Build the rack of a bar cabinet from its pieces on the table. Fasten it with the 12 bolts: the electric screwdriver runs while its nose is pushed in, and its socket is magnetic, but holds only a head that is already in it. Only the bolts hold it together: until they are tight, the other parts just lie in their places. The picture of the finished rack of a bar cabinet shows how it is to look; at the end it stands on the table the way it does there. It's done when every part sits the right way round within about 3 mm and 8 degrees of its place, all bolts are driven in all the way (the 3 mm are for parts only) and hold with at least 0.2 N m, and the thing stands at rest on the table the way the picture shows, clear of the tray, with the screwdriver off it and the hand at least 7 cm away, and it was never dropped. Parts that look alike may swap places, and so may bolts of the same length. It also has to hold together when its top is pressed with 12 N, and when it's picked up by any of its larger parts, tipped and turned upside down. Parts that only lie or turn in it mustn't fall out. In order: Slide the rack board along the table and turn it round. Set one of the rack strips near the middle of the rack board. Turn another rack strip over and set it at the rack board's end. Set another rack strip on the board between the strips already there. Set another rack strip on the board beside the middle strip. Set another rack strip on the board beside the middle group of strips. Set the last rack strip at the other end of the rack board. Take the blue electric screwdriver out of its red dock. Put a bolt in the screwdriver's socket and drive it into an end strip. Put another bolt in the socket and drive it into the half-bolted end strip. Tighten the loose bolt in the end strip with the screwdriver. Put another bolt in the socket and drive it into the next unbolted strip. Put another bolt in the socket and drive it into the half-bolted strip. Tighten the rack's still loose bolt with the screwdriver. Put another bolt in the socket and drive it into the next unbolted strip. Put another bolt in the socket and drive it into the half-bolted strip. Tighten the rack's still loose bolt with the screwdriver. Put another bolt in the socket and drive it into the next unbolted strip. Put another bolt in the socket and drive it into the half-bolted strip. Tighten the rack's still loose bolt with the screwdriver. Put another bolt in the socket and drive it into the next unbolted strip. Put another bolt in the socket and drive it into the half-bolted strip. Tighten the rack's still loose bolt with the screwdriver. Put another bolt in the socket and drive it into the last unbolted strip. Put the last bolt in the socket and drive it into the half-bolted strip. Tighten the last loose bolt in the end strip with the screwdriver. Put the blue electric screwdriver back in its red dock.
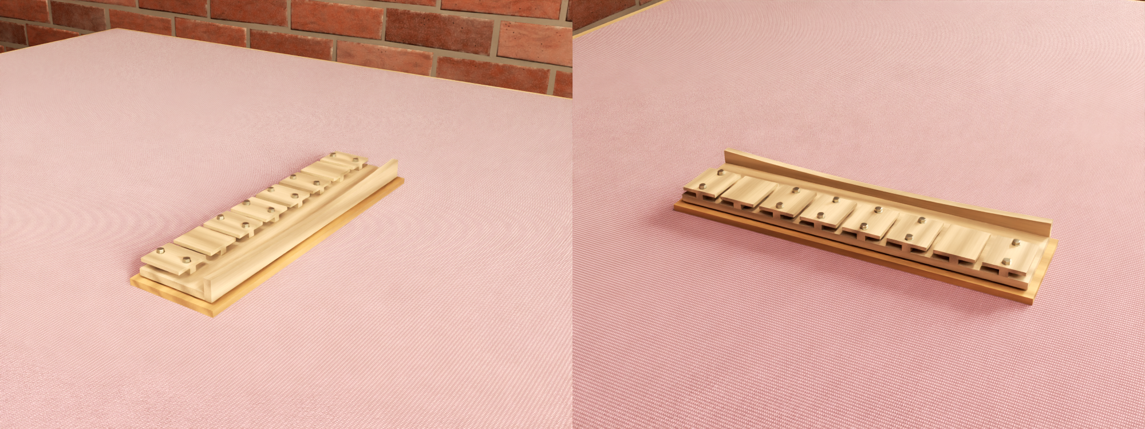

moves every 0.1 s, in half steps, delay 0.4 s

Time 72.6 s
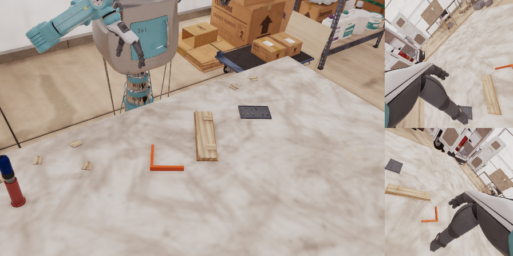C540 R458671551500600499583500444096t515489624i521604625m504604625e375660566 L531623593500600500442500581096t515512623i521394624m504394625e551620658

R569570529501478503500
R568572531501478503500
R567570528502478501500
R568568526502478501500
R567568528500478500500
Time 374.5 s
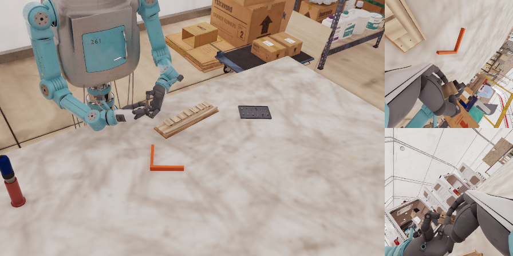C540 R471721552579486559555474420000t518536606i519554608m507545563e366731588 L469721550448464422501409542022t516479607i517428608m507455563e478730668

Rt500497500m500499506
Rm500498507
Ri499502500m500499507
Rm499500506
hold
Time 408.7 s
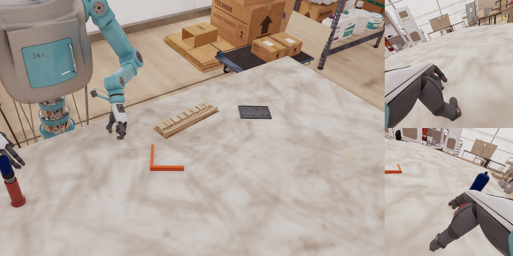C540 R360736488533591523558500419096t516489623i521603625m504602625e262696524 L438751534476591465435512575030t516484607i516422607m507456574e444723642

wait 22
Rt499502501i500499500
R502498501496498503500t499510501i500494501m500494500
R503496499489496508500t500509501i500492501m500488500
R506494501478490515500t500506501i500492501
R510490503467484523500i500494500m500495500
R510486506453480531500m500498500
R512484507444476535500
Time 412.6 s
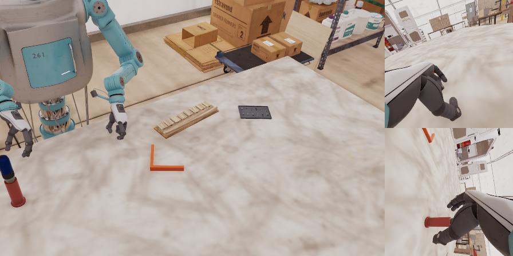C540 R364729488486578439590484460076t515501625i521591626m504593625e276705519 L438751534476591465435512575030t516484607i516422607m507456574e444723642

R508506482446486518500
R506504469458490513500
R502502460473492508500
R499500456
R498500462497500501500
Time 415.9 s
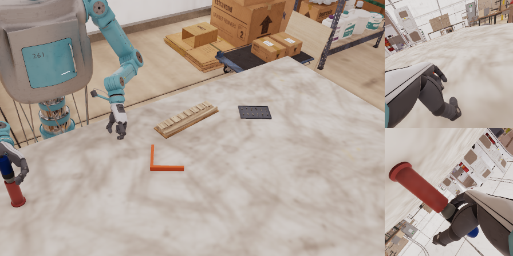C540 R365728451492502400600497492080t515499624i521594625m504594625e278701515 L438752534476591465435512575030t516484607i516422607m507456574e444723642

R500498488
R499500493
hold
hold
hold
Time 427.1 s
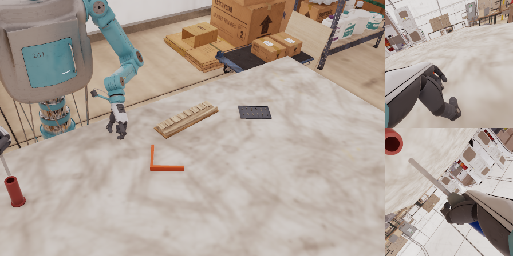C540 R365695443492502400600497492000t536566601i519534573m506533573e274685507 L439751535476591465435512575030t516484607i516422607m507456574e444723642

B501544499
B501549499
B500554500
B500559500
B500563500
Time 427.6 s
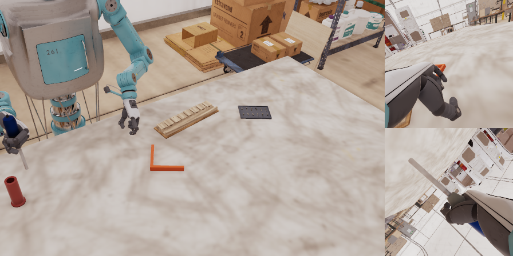C540 R378694452492502400600497492000t536565602i519534573m506533573e286685515 L452751544476591465435512575030t516484607i516422607m507456574e455723650

B501566500
B501568500
Rm500509480 B501570499
Rt498506496 B501571499
Ri502512481 B501571499
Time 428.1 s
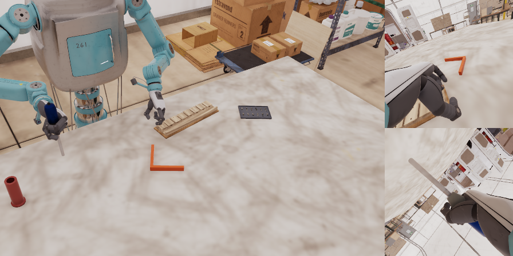C540 R404694470492502400600497492000t536565602i519534573m506533573e311685533 L478752562476591465435512575030t516484607i516422607m507456574e481723667

B500570500
B500568500
B501565500
B501563499
B501559499
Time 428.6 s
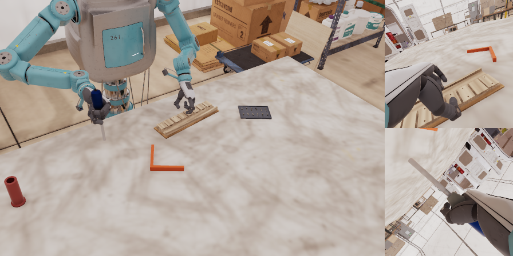C540 R436694492491502400600497491000t537565602i519534573m505533573e342685555 L510752584476591466435511575030t516484607i516422607m507456574e513723689

B500554500
Rt497507496 B500549500
B500544500
B501538500
B501531500
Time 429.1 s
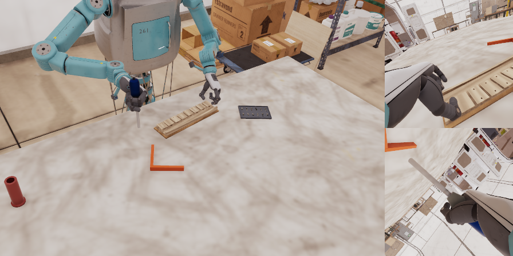C540 R464694512491502400600497491000t537565601i520534573m505533573e371685575 L538752603476591465435511576030t516484607i516422607m507456574e542723709

B500523500
R498500499 B500516500
B500509500
hold
hold
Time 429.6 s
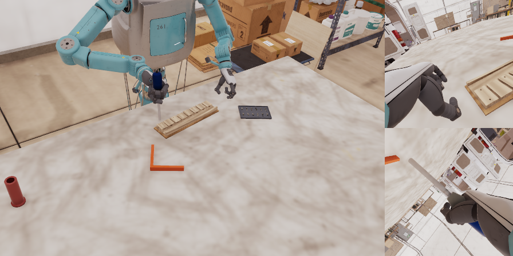C540 R482694524491502400600497491000t536565602i520534573m505533573e390685588 L556752615476591465435511575030t516484607i516422607m507456574e561723721

hold
hold
Rm501509481
hold
hold
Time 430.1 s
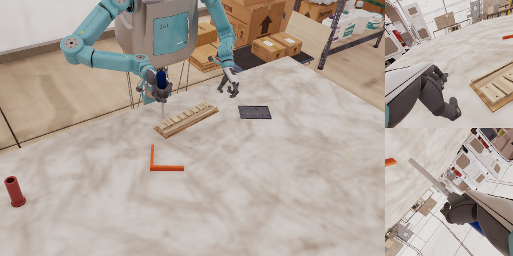C540 R484695526491502400600497491000t536565602i520534573m505533573e394685590 L558751617476591466435512576030t516484607i516422607m507456574e565723724

hold
hold
hold
hold
hold
hold
hold
Rm500509480
hold
hold
hold
Rt498508496
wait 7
Rt497508494
Rm501509480
Ri501512481
hold
hold
hold
Rt497507496
hold
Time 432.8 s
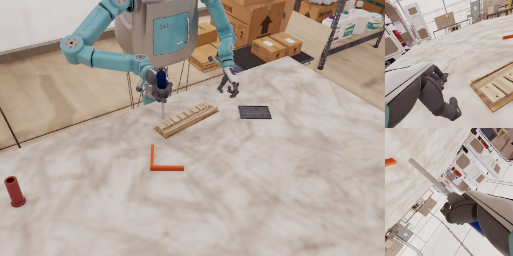C540 R484694526491502400600497491000t536566601i519534573m506534573e394685590 L558752617476591466435512575030t516484607i516422607m507456574e565723724

Ri502512481
hold
Rm500509480
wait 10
Lt500498499i500503500
L504498497506506497500t501493499i501508500
L510498494513514493500t501488499i501512500
Rm501509480 L520498488521526487500t501489500i501512500
L528496483530538482500i501505500
L537494479536550481500t501496500i501505500
L540494477537558482500t501497500
Rt498507496 L544494479537566484500t499505499i500503499
L546492480532570488500t500498498i501508497m500500497
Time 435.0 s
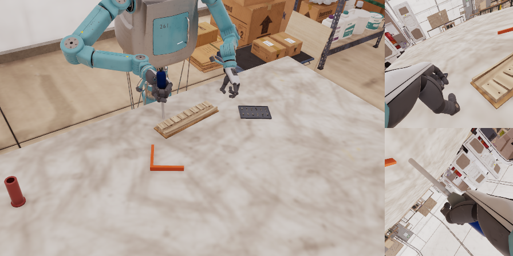C540 R484694526491502400600497491000t536566601i519534573m505534573e394685590 L560752616478595476444508583014t517474606i517433608m507456574e570720719

L546494480522574494500t501492496i502512495
L547500478513576501500t501488496i502511495m500500497
L550506480503576504500i501505498m500500497
L554508482492574507500t499504503i498490505m499500502
L554510484482570508500t500506503
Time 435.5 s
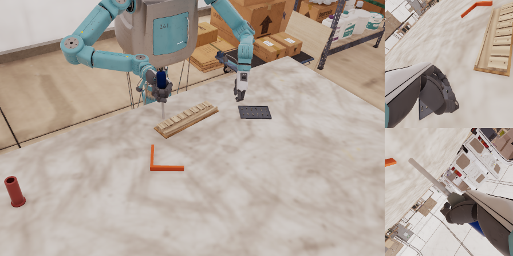C540 R484694526491502400600497491000t537565602i519534573m506534573e394685590 L572750612492598517494483598009t517472606i518440606m507456574e583705699

L552510488475564509500t500506503m500500502
L543508492474552506500m500500502
L532506495476536505500
L520504497485522503500
L511502497493510501500
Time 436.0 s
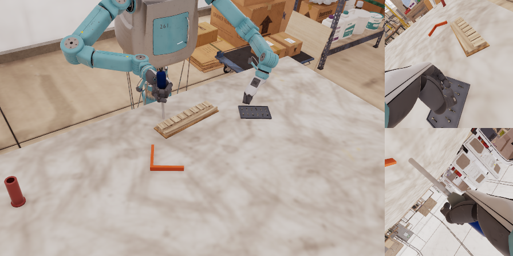C540 R484694526491502400600497491000t537565602i519534573m506534573e394685590 L586752607501598518558485580002t517466605i518441607m506457572e584695684

L504502497497504498500
hold
Rm500509479
hold
hold
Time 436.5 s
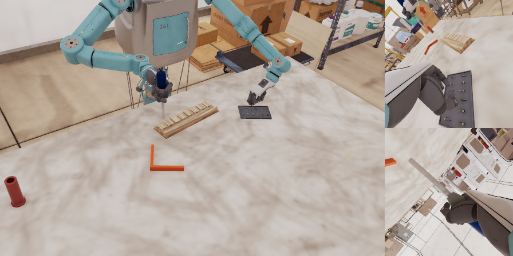C540 R484694526491502400600497491000t537565602i519534573m506534573e394685590 L593753605499600500579500561005t518468606i518438608m506457574e581691676

Rt497507496
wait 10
L499504502
L497512501
L495522504500498500500
L493530505
L493534508502498501500
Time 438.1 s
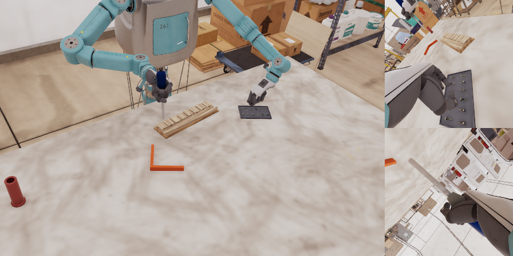C540 R484694526491502400600497491000t536565602i519534573m505533573e394685590 L593753605500600500580500560005t518468606i518438608m506457574e581691677

L493532505
L494524503
L494518503
L496512503
L499508502
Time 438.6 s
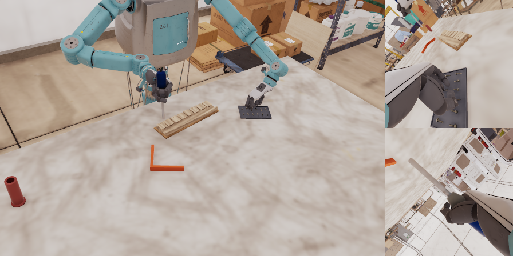C540 R484694526491502400600497491000t536565602i519534573m505533573e394685590 L592760606500600500579500561005t518468606i518438608m506457574e580693676

L500504500
L502502501
hold
L500502500
hold
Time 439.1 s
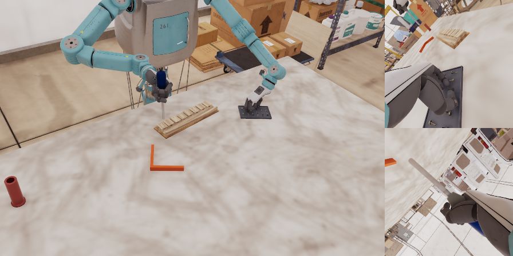C540 R484694526491502400600497491000t536565602i519534573m505533573e394685590 L591764606500600500579500561005t518468606i518438608m506457574e578694676

hold
hold
hold
Rm501509480 Lt500497500i500503500
Lt500495500i501505500
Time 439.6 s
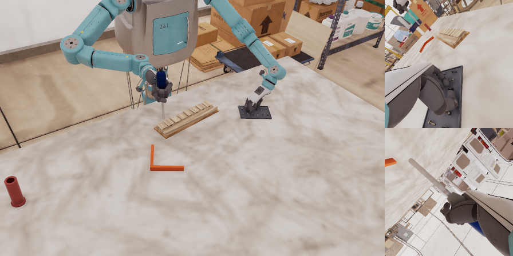C540 R484694526491502400600497491000t536565602i519534573m505533573e394685590 L591764606500600500579500561005t518468606i518438608m506457574e578694675

hold
Li501505500
Li500505500
Lt500499500
Lt500498500i500504500
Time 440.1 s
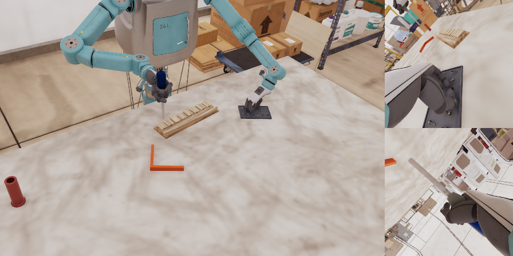C540 R484694526491502400600497491000t536565602i519534573m506534573e394685590 L591764606500600500579500561001t518465606i519442608m506457574e578694675

Lt500497500
Lt500496500
Lt500501500i500501500
Lt500499499i500502499m500500499
Lt500498498i500503498m500500497
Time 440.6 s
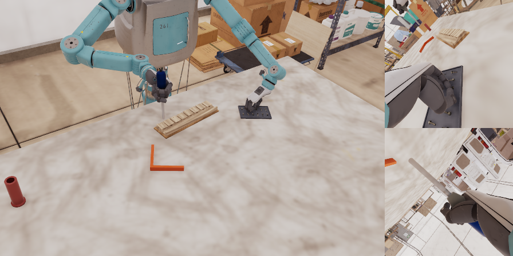C540 R484694526491502400600497491000t536565602i519534573m506534573e394685590 L591764606500600500579500561000t518462606i519447608m506457574e578694675

Lt500497498
Rt498506496 Lm500500497
Lm500500497
Ri502512481m500509479 L500500500m500500497
L500498500t500498499i500502499m500500497
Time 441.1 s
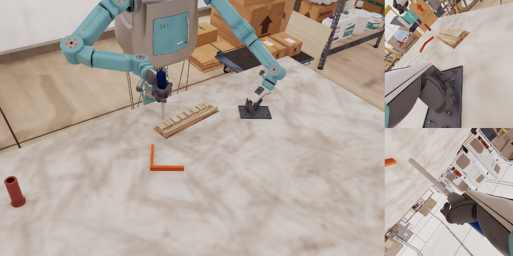C540 R484694526491502400600497491000t536565602i519534573m506534573e394685590 L591764606500600500579500561000t518462606i519448607m506457572e578694675

L502496501
L502490501
L502486501i500501500
L500484500m500500501
L500486500t500499500
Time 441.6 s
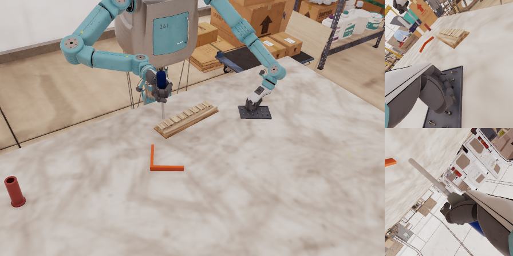C540 R484694526491502400600497491000t537565602i520534573m505533573e394685590 L591764606500600500579500561000t518461606i519448607m506456568e578694675

L500490500m500500502
L500496500
Li500502499
hold
hold
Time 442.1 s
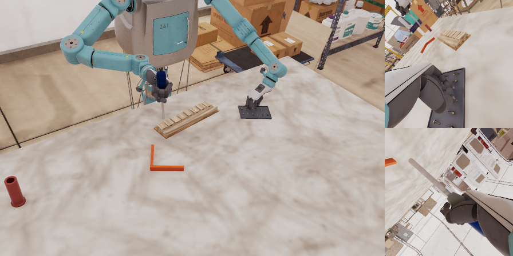C540 R484694526491502400600497491000t537565602i520534573m505533573e394685590 L591761606500600500579500561000t518461606i519448608m506457568e579694677

Rt497507496
Lm500500501
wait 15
Rm501509479
hold
hold
hold
hold
hold
hold
hold
hold
hold
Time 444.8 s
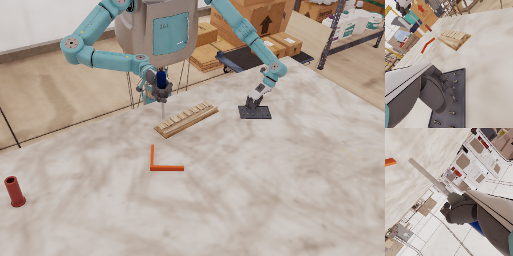C540 R484694526491502400600497491000t537565602i520534573m506533573e394685590 L591760606500600500579500561000t518461606i519448608m506457570e579694677

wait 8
R501498503 L500498500500498500500
R507494508m500509480 L499496502499496506500
R517488519 L496490503499494513500
R530480533 L495482502503488524500
R539472545 L494474503503482531500
R551466556 L490470506505478541500
R561462563502498501500 L489468508506476547500
R562468569502496501500 L485464506505476549500
R561478571502492501500e561520488 L484464507505474549500
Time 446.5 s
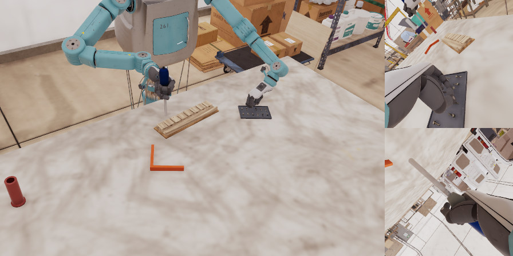C540 R488692529491502400600497491000t537565602i519534573m505533573e397686590 L590758606490599500575507565000t518461606i519448608m506457570e580693677

R563482572500490500500 L487466507507474550500e504500505
R565484573500488500500 L489468508507474550500e505516519
R564490574502486501500 L488468505508472548500
R563492576502486501500 L487470511508472548500
R563492576502486501500 L486468513506472547500
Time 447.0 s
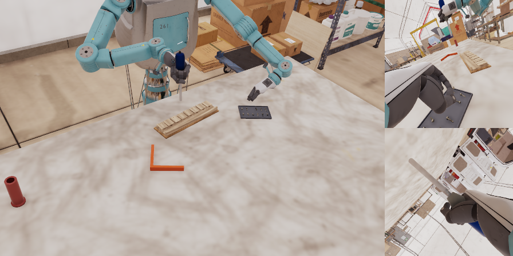C540 R503685546495502400600498495000t537565602i519534573m505533573e411692586 L585749608451587498551531580000t518461606i519448608m506457570e580691675

R562492573503486502500e572512506 L484468512506472547500
R562492573502486501500 L480470512505470549500
R565492573502486501500 L478474511505470549500
R565494573502486501500e574504516 L474482513505470549500
R564492570502486501500 L470488513505470549500
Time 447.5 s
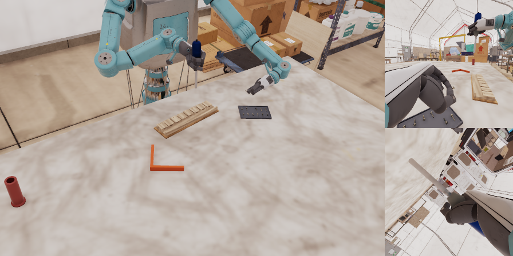C540 R520682566507502400600499507000t537565602i519534573m505533573e429698587 L581739609420559486513539591000t518461606i519448608m506457570e580702688

R563492572503486502500 L465494513505472549500
R564490574503486502500 L463500514505472549500
R565490573502484501500 L460506514503472548500
R562490569502484501500 L457508515502472547500
R555492562502488501500e556490527 L460508514502474542500
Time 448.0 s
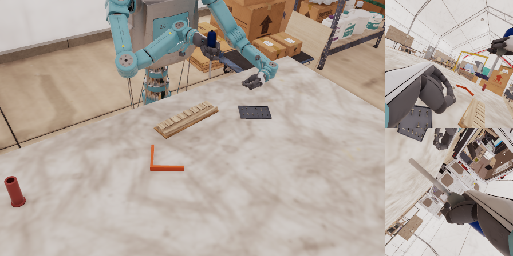C540 R538680585519503402598500519000t537565602i519534573m505533572e449699591 L574732611409522465472531591000t518461606i519449608m506457570e572718706

R545494555502490501500 L465506513501480535500
R533496539502492501500 L476504507501486523500
R520498522502494501500 L485504503499492513500
R509500509502496501500 L493502501499496506500
R503500504 L497502501
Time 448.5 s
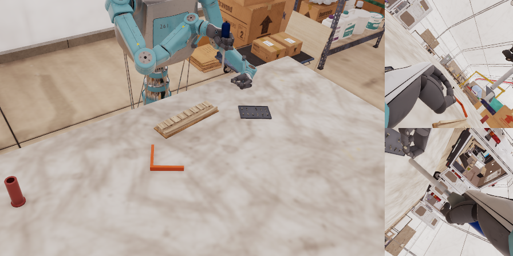C540 R554678604531504405595501531000t537565602i519534573m505533572e466699599 L564731614419486443441509581000t518461606i519449608m506457570e553728721

hold
hold
hold
hold
hold
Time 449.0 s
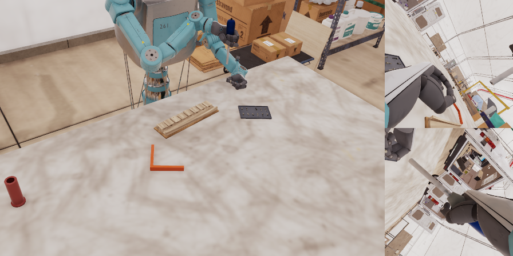C540 R560678610535504406594501535000t537565602i519534573m505533572e471698602 L561732615426476437435502576000t518461606i519449608m506457570e545730723

R500498500502500501500
hold
hold
hold
hold
hold
hold
hold
hold
hold
Rm501509481
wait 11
Rm500509481
hold
hold
hold
hold
Ri502512482
hold
hold
hold
hold
hold
hold
Rm500510482
hold
hold
Ri502512481
hold
hold
hold
hold
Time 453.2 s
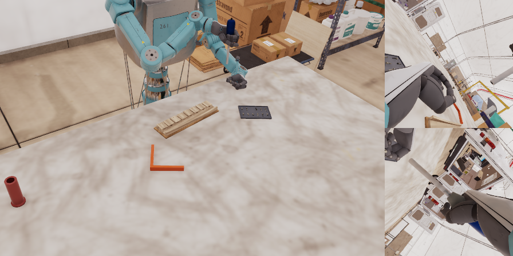C540 R560678610535504406594501535000t537565602i519534573m505533573e471698602 L561732615426476437435502576000t518461606i519449608m506457570e545730723

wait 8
R501502498 L500500500500502500500
R506506494502498501500
R511514488502494501500 L500500500500506500500
R514520483502492501500 L500500500500508500500
R518528480501488503500 L500500500500510500500
R522532478501486503500 L500500500500512500500
R521530479502488501500 L502500501500512500500
R518528480503490502500m501510482 L502500501500510500500
R512524486501492503500 L500500500500508500500
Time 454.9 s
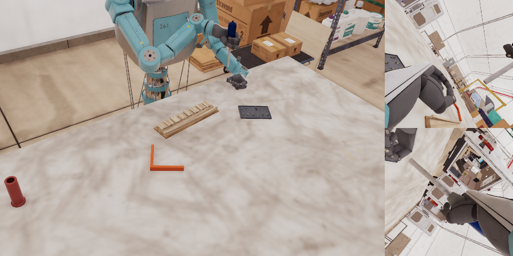C540 R562680608538505408592501538000t537565602i519534573m505533573e469698601 L561732615424476440438502578000t518461606i519449608m506457570e547730723

R505520491501494503500 L500500500500506500500
R502516497 L500500500
R501512498
R500508500
R500506500
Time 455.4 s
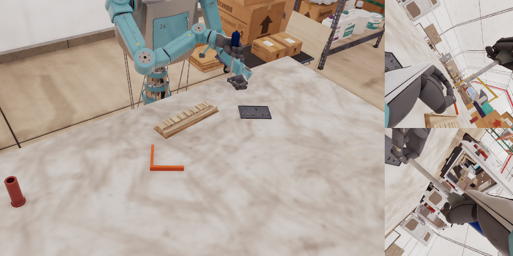C540 R567688603547505412588503547000t537565602i519534573m506533573e464699598 L561732615418476448446502584000t518461606i519449608m506457570e551729720

Re500496496
hold
hold
hold
Rm500510482
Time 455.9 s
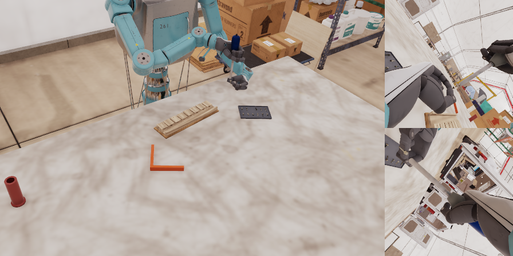C540 R568692602548506412588503548000t537565602i519534573m506533573e463700598 L561732615418476449447502585000t518461606i519449608m506457570e552729720

hold
hold
Rt497506497
hold
hold
hold
hold
hold
hold
Rt497507496
hold
hold
hold
hold
hold
Ri503512480
hold
hold
hold
hold
hold
hold
Rt497507495
hold
hold
hold
hold
hold
hold
hold
Rt498506497
hold
hold
Rm500510482
hold
Ri502512480
hold
hold
hold
hold
hold
hold
hold
Ri502512481
hold
Rt497506496
hold
hold
hold
hold
hold
Rt497506497
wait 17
Lt501499499
hold
hold
hold
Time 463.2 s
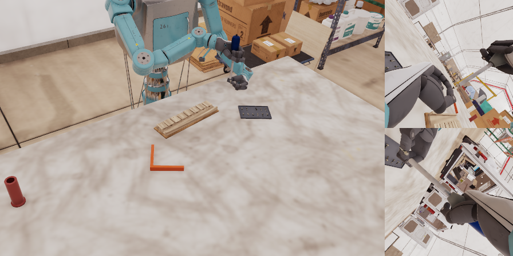C540 R568692602548506412588503548000t537565602i519534573m505533572e463700598 L561732615418476449447502585000t518461606i519449608m506457570e552729720

Rt497506497
hold
hold
hold
hold
hold
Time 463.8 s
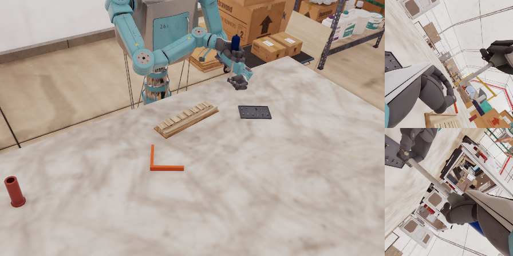C540 R568692602548506412588503548000t536565602i519534573m505533572e463700598 L561732615418476449447502585000t518461606i519449608m506457570e552729720

Rt497506496
Lt500499500
hold
hold
hold
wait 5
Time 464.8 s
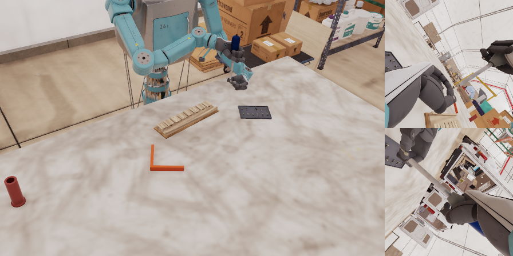C540 R568692602548506412588503548000t536565602i519534573m505533572e463700598 L561732615418476449447502585000t518461606i519449608m506457570e552729720

hold
hold
hold
Rt498506497i503512481
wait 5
Rt497506496
Ri502512481m501510483
hold
Lt499499499
hold
hold
hold
hold
Rm500510482
hold
hold
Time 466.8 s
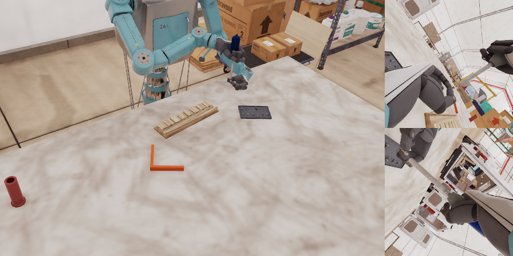C540 R568692602548506412588503548000t537565602i520534573m506533573e463700598 L561732615418476449447502585000t518461606i519449608m506457570e552729720

hold
hold
hold
hold
hold
hold
hold
hold
Rm500510482
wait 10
Rt497505497 Lt501498500
hold
hold
Lt500499499
hold
hold
hold
hold
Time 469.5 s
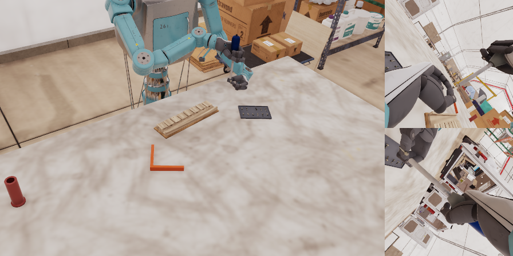C540 R568692602548506412588503548000t537565602i519534573m505533573e463700598 L561732615418476449447502585000t518461607i519449608m506457570e552729720

hold
hold
hold
Li500501500
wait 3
Lt500498499
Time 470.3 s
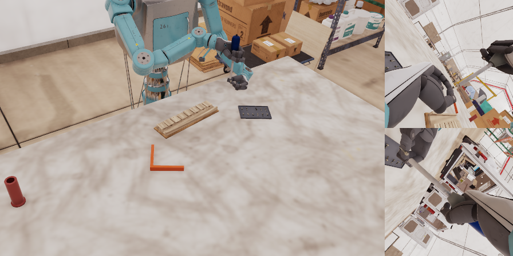C540 R568692602548506412588503548000t537565602i519534573m505533573e463700598 L561732615418476449447502585000t518461606i519449608m506457570e552729720

hold
hold
hold
hold
hold
